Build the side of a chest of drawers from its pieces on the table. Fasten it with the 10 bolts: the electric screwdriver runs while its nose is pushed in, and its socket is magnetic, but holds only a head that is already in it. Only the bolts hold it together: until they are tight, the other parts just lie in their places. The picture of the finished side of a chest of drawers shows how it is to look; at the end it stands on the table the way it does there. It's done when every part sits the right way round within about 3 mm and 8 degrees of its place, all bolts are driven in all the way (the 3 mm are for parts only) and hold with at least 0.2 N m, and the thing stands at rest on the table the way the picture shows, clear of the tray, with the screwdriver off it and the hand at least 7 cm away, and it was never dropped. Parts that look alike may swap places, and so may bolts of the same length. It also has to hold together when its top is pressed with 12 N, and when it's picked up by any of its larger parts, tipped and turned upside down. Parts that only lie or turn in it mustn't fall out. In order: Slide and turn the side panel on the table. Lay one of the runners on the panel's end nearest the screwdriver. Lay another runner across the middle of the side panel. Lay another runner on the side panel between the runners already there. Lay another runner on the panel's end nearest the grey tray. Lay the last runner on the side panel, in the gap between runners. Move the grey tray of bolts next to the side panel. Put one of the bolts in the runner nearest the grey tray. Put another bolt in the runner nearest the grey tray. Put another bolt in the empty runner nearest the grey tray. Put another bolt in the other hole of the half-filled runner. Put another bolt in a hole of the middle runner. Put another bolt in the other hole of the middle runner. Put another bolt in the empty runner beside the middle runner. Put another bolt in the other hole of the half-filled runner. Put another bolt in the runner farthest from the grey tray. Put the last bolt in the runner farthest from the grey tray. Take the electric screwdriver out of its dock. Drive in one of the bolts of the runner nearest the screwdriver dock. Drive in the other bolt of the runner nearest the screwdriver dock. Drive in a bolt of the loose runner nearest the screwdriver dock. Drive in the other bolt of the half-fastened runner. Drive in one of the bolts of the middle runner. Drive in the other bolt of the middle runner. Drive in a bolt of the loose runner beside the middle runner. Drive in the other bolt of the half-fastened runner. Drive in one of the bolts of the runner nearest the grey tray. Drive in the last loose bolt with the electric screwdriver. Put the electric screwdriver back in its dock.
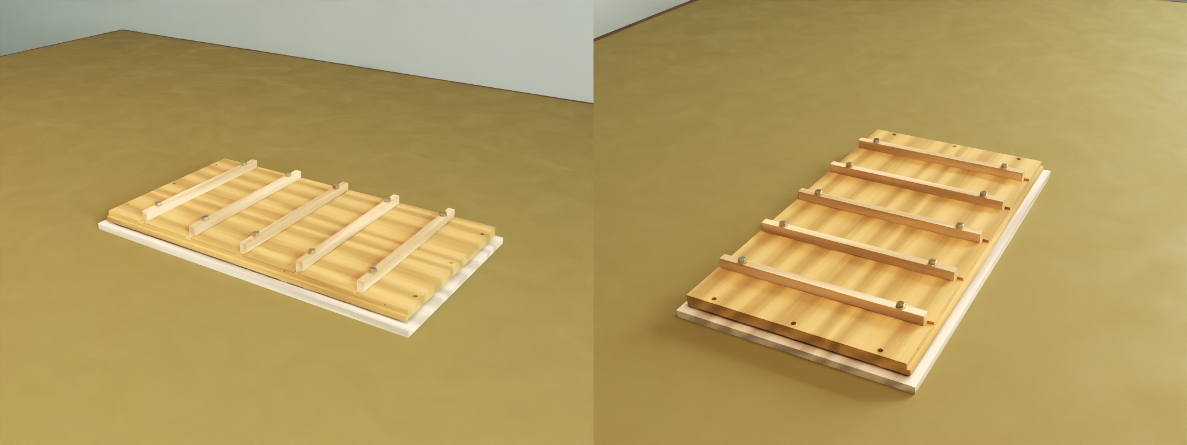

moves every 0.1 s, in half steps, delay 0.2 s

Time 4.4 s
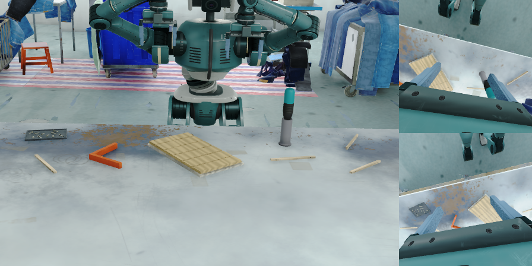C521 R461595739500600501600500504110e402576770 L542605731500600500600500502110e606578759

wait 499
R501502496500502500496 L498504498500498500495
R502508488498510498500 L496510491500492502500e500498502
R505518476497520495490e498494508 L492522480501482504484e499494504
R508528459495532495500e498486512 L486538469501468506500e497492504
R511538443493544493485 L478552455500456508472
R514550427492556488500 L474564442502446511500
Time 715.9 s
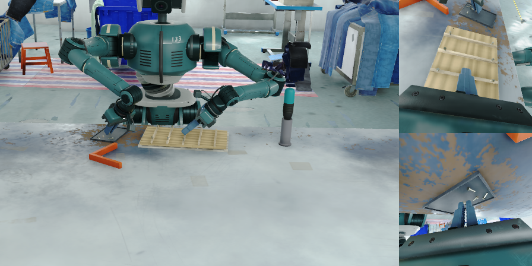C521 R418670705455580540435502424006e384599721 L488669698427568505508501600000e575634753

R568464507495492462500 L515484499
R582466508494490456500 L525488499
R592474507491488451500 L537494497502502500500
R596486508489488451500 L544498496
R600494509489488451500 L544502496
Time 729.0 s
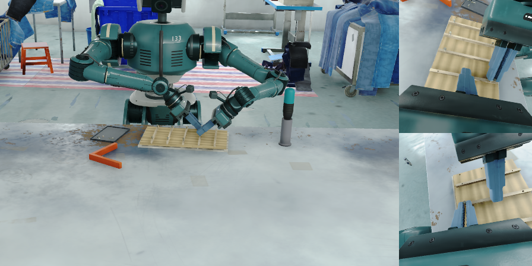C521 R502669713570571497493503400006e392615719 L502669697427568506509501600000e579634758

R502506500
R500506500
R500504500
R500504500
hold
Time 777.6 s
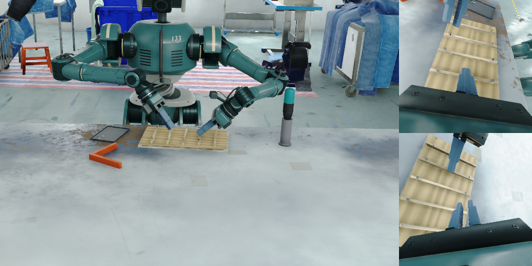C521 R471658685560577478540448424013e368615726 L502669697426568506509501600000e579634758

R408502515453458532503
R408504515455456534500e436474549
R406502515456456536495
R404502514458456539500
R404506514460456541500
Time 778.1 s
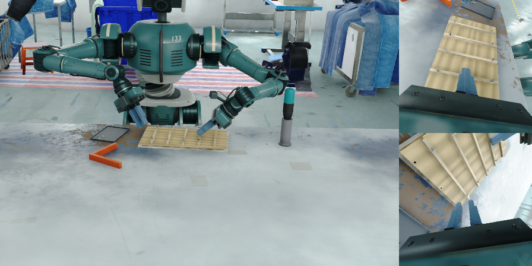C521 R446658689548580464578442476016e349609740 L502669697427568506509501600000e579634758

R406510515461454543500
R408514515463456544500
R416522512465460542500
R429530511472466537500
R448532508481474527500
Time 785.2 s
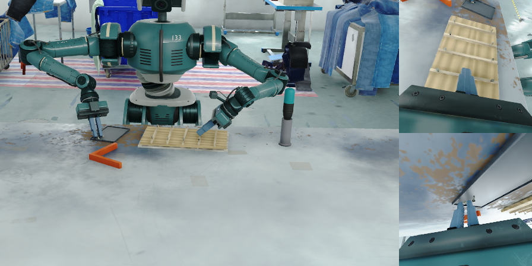C521 R410672695527578444590500544009e333612764 L502669697427568506509501600000e579634758

hold
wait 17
R500504500500500500492
hold
hold
R500504500502500500500
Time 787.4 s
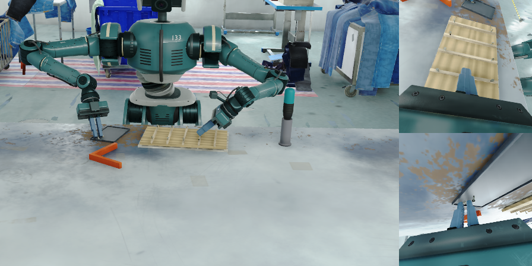C521 R410672695527578443590500544007e333612764 L502669697427568506509501600000e579634758

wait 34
R500500500
R500496500
R506488499502502498500 L500502500
R514480501505506495500 L502498502
R530472504509512485500e508488481 L504492501
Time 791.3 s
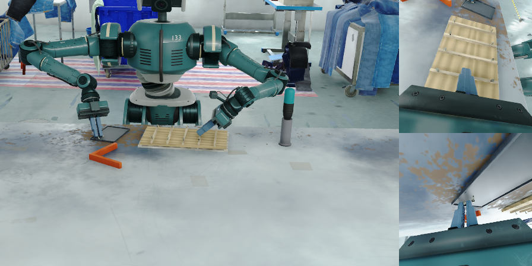C521 R410672695527578444590500544006e333611763 L502669697427568506509501600000e579634758

R548464507515520476500 L506484499
R567462511522528470500 L515484499
R583464514527532464500 L525486499
R593470514530536463500 L537492499
R597478514534538462500 L545498498
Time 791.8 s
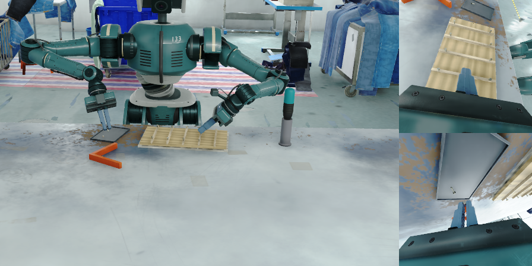C521 R423663697533580450594476525006e338609754 L504666697427568506509501600000e580633759

R597488516534538462500 L543504500
R599494517535538464500e559512438 L535506499
R599498517537538466500 L523506498
R601500515539538467500 L515506499
R601500515539538467500 L506506499
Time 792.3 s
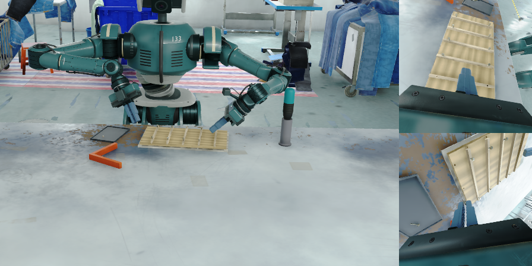C521 R449659701545581462581445479006e354612736 L515666696427568506509501600000e583631762

R599500515539538469500e571528457
R599500515542538471500
R597498514542536473500 L500500500
R597498514543536476500
R597502513543536478500
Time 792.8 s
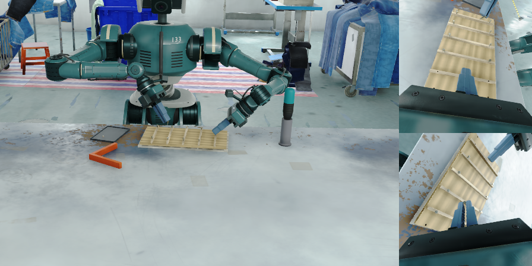C521 R476659705557579475547444432006e374621724 L516667696427568506509501600000e583632763

R597502514545536478500
R595502516545534480500
R589504515544532484500
R583508512541530486500
R564512508531524488500
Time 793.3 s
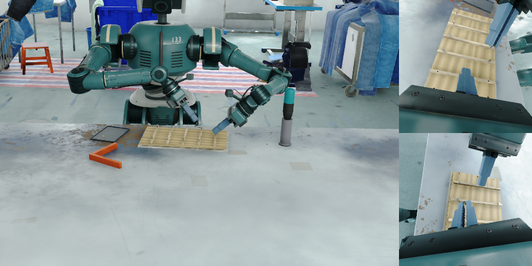C521 R503660710566575488511475404006e397630721 L516667696427568506509501600000e583632763

R544518506520516492500
R522520502511508496500
R508520502
R502516500500502498500
R500512500
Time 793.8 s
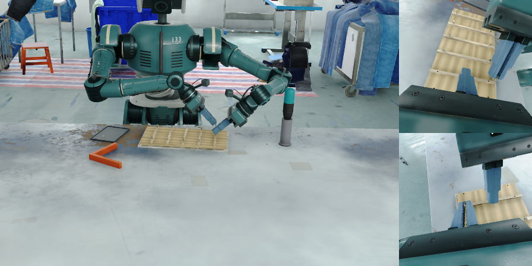C521 R516664712569572494493497400006e406636722 L516667696427568506509501600000e583632763

R500506500500500500500
hold
R500500500
hold
hold
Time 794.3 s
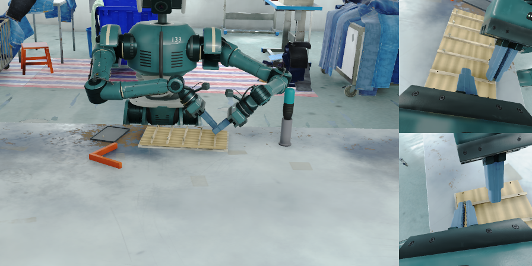C521 R516666712570571493493497400006e406637723 L516667696427568506509501600000e583632763

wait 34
L500502500
L500506500
L500506500
L500506500
L500508500
L500510500
L500510500
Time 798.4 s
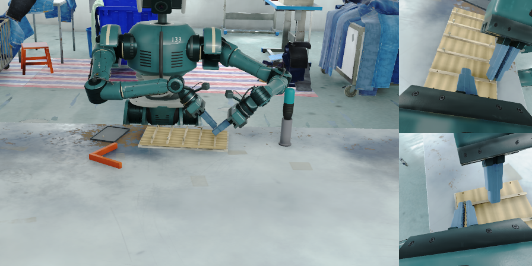C521 R516666712570571493493497400006e406637723 L516668696427568506509501600000e583633763

hold
hold
hold
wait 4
Le495518503
hold
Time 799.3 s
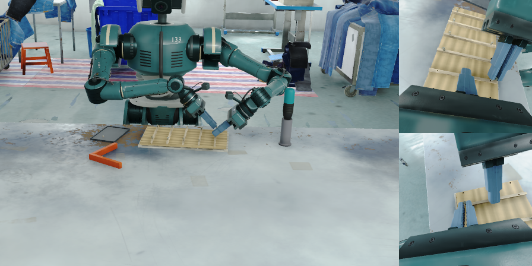C521 R516666712570571493493497400006e406637723 L516669696427568506509501600000e583633763

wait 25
L502506502
hold
hold
hold
hold
hold
hold
hold
hold
hold
hold
hold
hold
hold
hold
hold
hold
hold
hold
hold
hold
hold
R500502498
R500504498
R500504500
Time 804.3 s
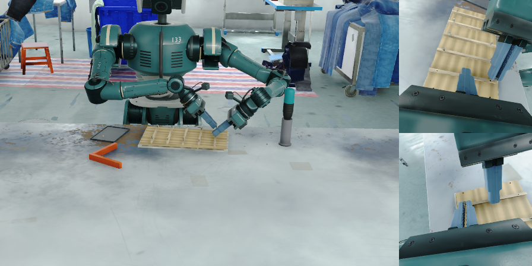C521 R516666712570571493493497400006e406637723 L516669696427568506509501600000e582635763

R500504500
R500506500
hold
R500504498
R500504498
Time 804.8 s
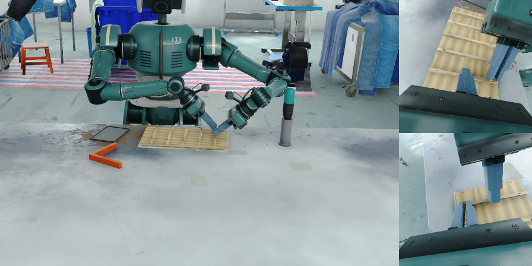C521 R516667712570571493493497400006e406638723 L516669696427568506509501600000e582635763

R500506500
hold
R500504500
R500504500
R500506500
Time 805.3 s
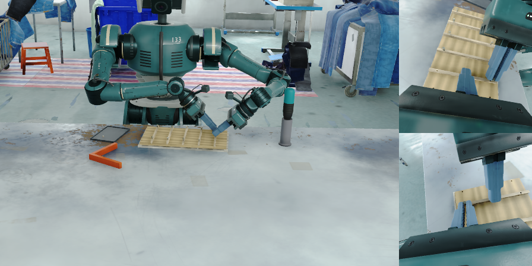C521 R516668712570571493493497400006e406638723 L516669696427568506509501600000e582635763

R500506500
R500506500
hold
R500504500
R500506500
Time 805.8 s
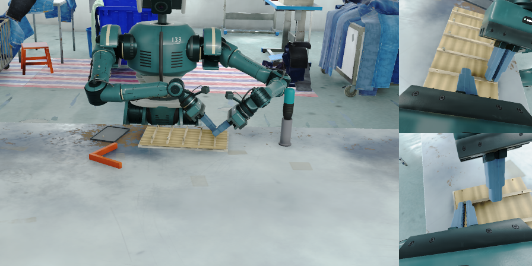C521 R516670712570571493493497400006e406639723 L516669696427568506509501600000e582635763

hold
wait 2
L500508500
Re505512507
L502506500
hold
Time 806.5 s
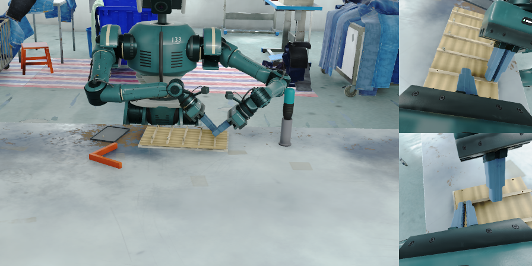C521 R516670712570571493493497400006e406640724 L516669696427568506509501600000e582635763

R500504498
L500508502
hold
L502506500
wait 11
R500504498500500502514
R500504498500500502507
hold
hold
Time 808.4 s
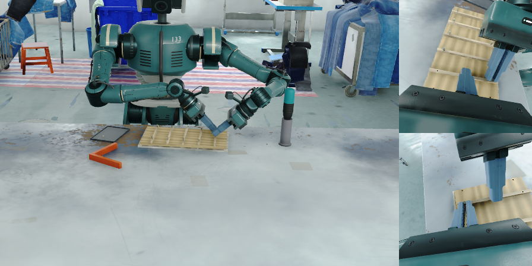C521 R516670712570571494493497400006e406641724 L516669696427568506509501600000e582635763

hold
hold
hold
hold
hold
hold
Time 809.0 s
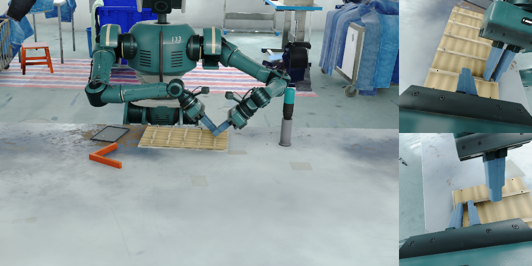C521 R516670712570571493493497400013e406640724 L516669696427568506509501600000e582635763

hold
hold
hold
hold
hold
